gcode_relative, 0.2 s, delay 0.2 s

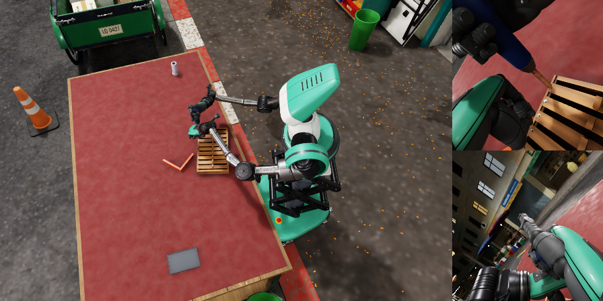R 593 -149 229, -22 97 11, 97 21 9, 0, tips 67 95 80, 22 43 80, 5 37 75, -12 34 69, -28 42 73. L 606 -142 62, 0 0 -100, -84 54 0, 0, tips 21 -44 80, 17 -47 124, 6 -43 74, -9 -40 66, -23 -39 60. Base. Camera 374 983 1579, 3 -56 -83, -100 -3 -2

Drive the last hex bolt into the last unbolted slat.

T1 G91 G1 X-0.3 Y0.3 Z-0.6
